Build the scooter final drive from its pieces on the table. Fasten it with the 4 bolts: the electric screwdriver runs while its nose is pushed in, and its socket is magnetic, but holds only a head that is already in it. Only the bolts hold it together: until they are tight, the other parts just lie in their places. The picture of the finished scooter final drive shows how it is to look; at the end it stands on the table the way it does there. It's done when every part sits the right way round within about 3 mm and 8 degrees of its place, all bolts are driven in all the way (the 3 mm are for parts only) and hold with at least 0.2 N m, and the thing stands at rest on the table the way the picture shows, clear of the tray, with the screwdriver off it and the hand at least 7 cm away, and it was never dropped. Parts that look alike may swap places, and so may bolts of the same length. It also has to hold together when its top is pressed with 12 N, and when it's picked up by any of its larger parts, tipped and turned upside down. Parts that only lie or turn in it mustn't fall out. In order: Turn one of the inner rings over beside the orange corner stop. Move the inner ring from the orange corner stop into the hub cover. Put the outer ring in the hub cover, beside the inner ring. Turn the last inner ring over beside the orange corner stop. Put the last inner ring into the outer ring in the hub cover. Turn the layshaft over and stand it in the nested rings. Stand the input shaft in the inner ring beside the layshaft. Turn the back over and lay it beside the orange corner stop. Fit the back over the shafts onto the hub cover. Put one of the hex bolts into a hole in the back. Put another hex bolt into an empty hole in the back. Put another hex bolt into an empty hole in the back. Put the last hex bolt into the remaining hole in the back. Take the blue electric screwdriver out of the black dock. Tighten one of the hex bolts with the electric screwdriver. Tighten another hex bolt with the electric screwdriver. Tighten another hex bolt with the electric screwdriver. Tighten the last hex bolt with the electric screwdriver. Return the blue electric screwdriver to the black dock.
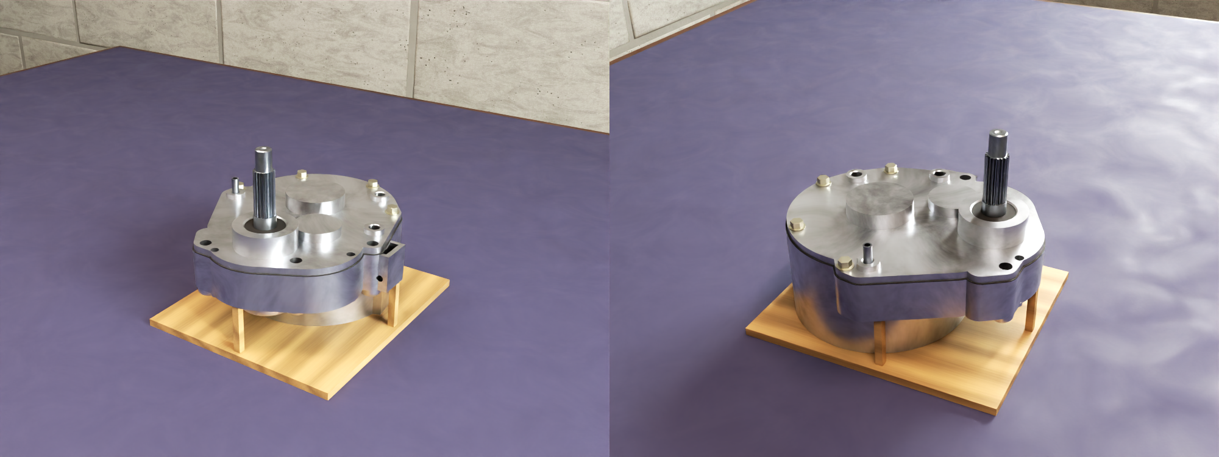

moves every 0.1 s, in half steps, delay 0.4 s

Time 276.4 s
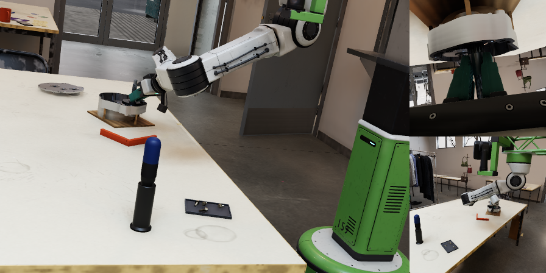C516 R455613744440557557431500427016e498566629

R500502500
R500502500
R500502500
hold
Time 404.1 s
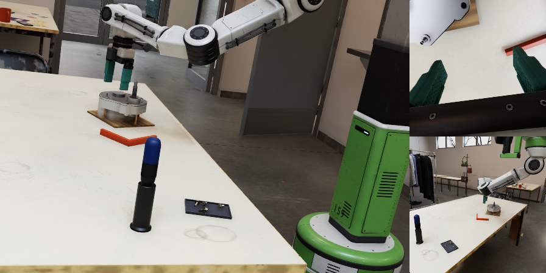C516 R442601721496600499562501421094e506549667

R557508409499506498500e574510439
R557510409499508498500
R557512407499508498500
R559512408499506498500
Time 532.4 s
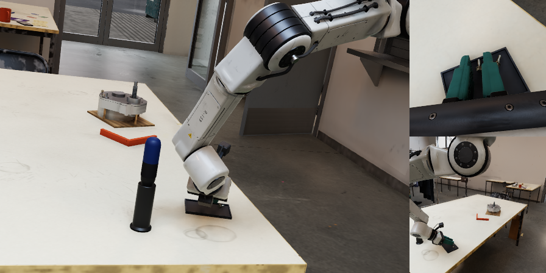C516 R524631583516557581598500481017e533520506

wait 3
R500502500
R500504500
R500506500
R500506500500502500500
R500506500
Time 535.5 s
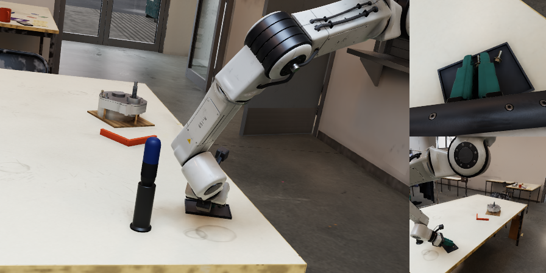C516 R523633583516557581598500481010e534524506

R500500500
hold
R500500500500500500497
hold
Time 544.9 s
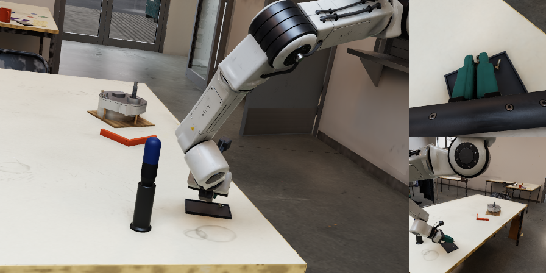C516 R524627583516557581598500481008e534518503

B500492500
B500485500
B500477500
B500469500
B500461501
B501454501
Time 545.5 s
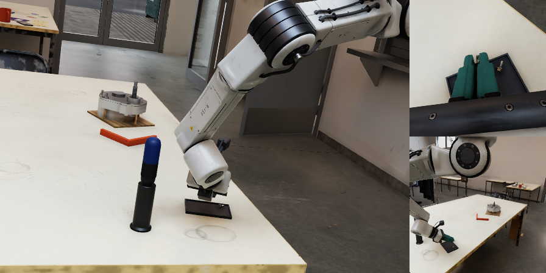C516 R523627586516557581598500481008e534518505

B501449500
B500444500
B500440501
B501437501
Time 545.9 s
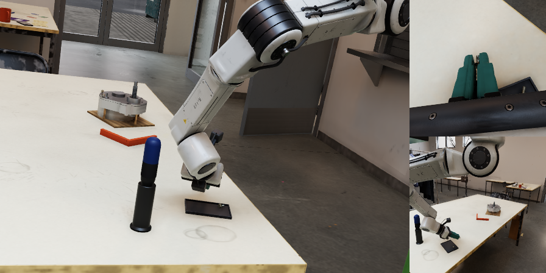C516 R519627599516557581598500481008e530518517

B501435500
B500434500
B500435501
B501437501
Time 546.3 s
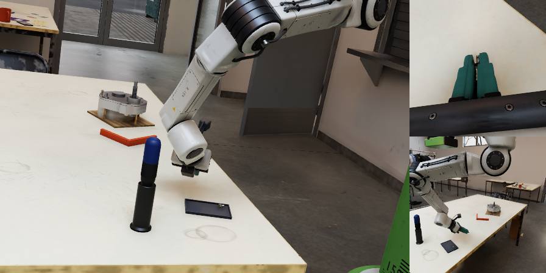C516 R510627626516557581598500481008e521518546

B501439500
B500443500
B500448501
B500454501
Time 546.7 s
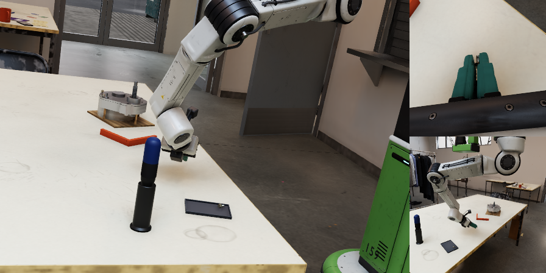C516 R502627653515557581598500481008e513518573

B500460500
B500467500
B500476500
B500484500
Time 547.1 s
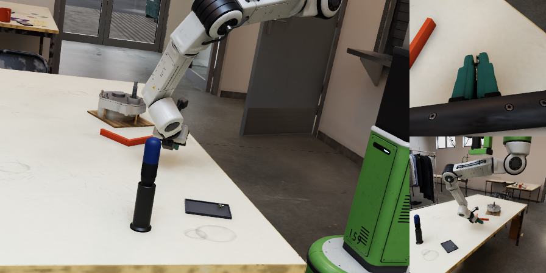C516 R496627672515557581598500481008e508518590

B500492500
hold
hold
hold
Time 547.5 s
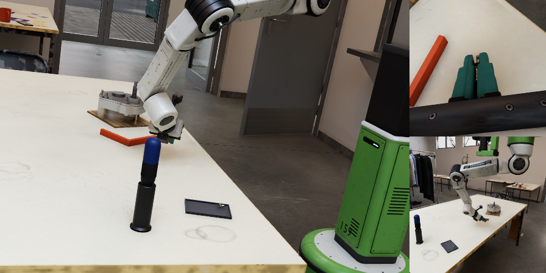C516 R492627685515557581598500481008e504518604

hold
hold
hold
hold
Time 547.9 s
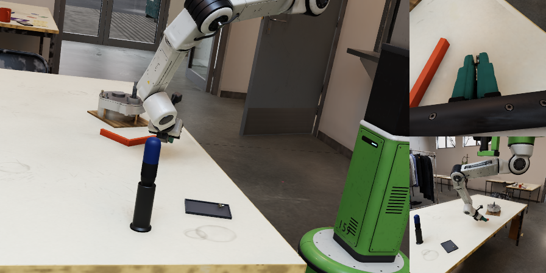C516 R492627686515557581598500481008e503518606

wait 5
R500498500
hold
hold
hold
hold
Re497504490
R500498500
Re497504488
hold
Re497506490
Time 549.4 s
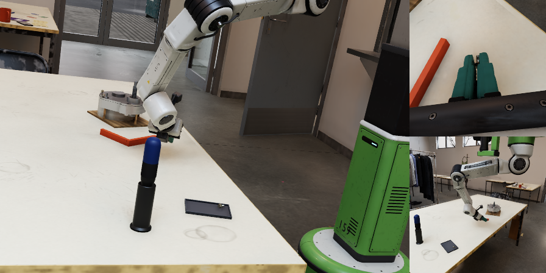C516 R492627686515557581598500481008e503518606

hold
Re500506492
hold
hold
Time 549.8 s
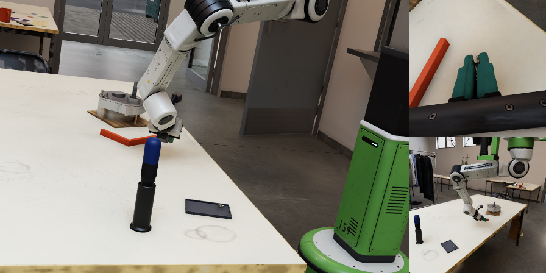C516 R492627686515557581598500481008e503519604

Re504504493
hold
hold
Re508504498
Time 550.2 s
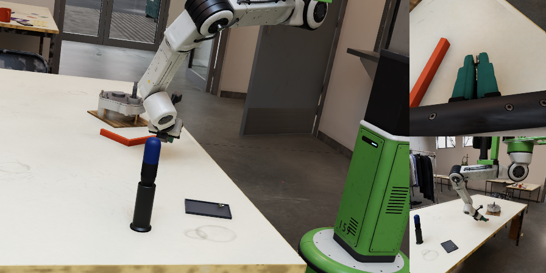C516 R492627686515557581598500481008e504519603

hold
Re511508501
Re511510503
R500500500e513506502
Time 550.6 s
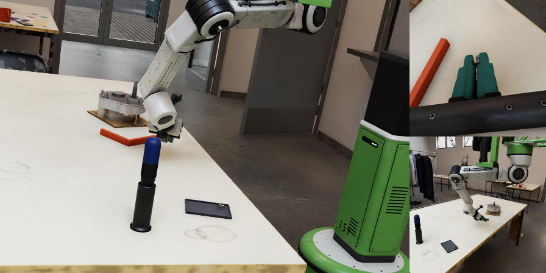C516 R492627686515557581598500481008e504520602

Re516506504
Re514506506
Re511506509
Re510506507
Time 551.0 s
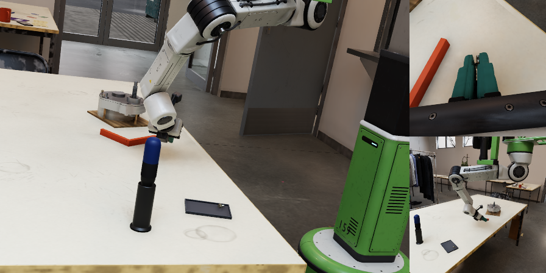C516 R492627686515557581598500481008e505521602

R500498500e512504507
Re513506509
Re511504509
Re505504511
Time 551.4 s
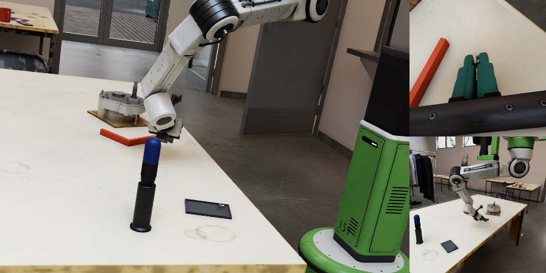C516 R492627686516557581598500481008e507522601

Re505500509
Re507502509
Re507502509
Re507502509
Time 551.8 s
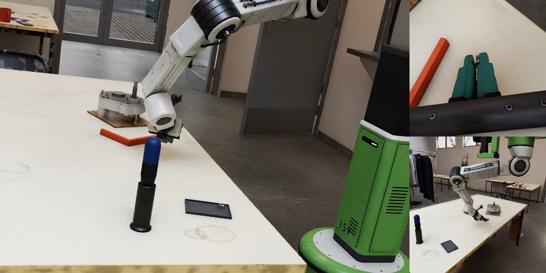C516 R492627686516557581598500481008e508522601

Re507502509
Re507502509
Re505502511
Re505502511
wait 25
R501490502
R499478504498502501500
R497458511494506502500
R493438519492508502500
R489420528488512503500
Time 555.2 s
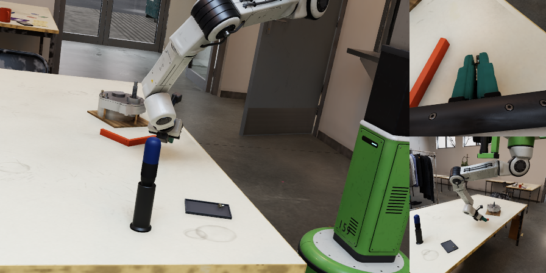C516 R492627686515557581598500481008e508521601

R487410533486516502500
R485408542483518505500
R484412546481522505500e452374593
R481422551477524509500
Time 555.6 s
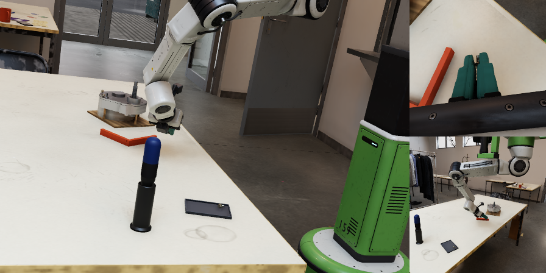C516 R491617689518560578597500477008e502507605

R478430554477526509500
R477440557478528510500e479412608
R475450557477528513500e489428599
R477462559477528515500e492444596
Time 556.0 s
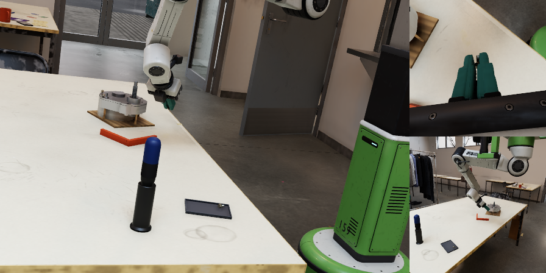C516 R487599697526571566593500464008e492481623

R478472560477528515500e495458593
R474480562478528517500e496472588
R471486560478528519500e496484582
R471490560481526520500e496492574
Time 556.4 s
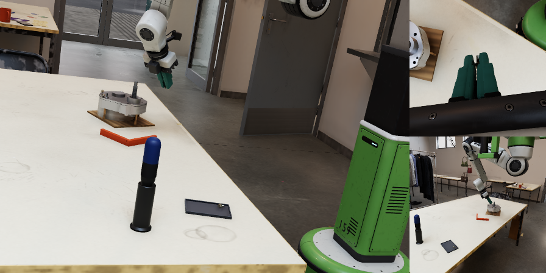C516 R482587709530583547584500446008e489465645

R469494559481526520500e496500568
R471498558481528522500e495510564
R469500561483528521500e494516558
R469504561486528523500e493524554
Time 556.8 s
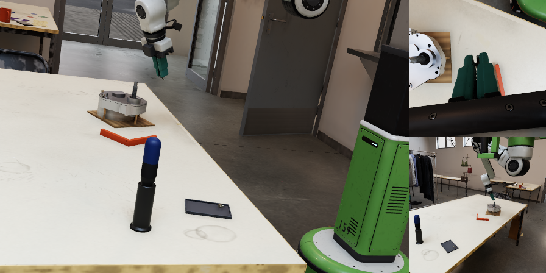C516 R478583720528591529573500432008e488462658

R469510559486528523500e490534551
R469512559486528525500e490542546
R468514561489528526500e490546545
R468518563489528526500e489554543
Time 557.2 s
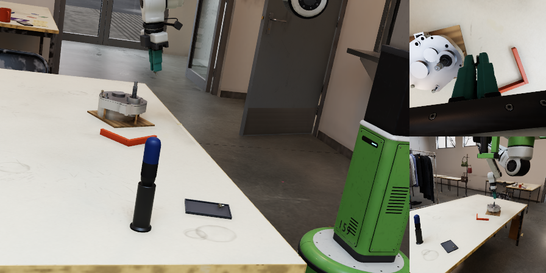C516 R471583732518598512558500419008e487464671

R466518564491528526500e489558543
R467526566493528527500e491566540
R467532566494528529500e493574541
R469544565496526528500
